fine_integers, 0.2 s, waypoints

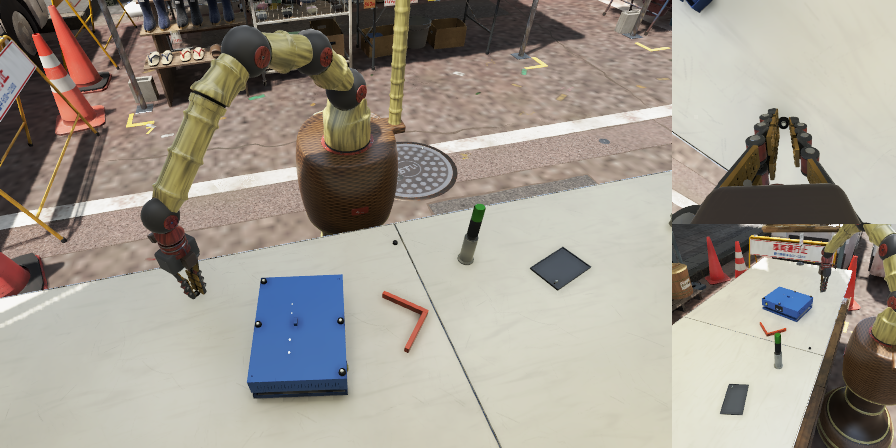R 475 -541 65, 0 -1 -100, 73 -68 0, 14. Base. Camera 1221 -277 961, -70 13 -70, 22 98 -4
47460,-54133,6538,28777,12449,-33,1380,0,0,0

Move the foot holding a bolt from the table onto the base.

52438,-51811,7719,28778,12452,44,1227,0,-3,-1
